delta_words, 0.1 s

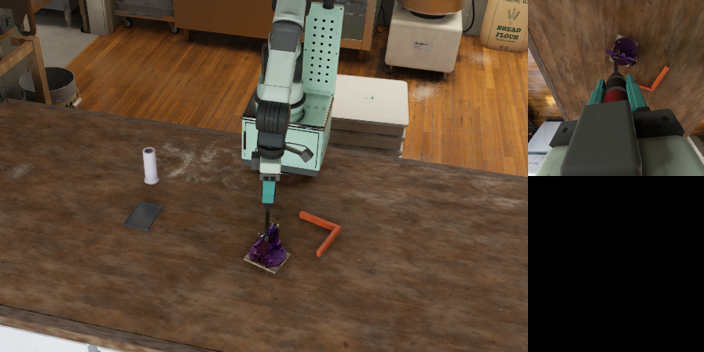R 38 972 1251, -2 100 1, 2 -1 100, 37. Camera 1228, 2 59 81, 100 -3 0

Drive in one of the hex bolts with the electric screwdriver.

R right 2 down 1 near 1 tipaway 0 close 37
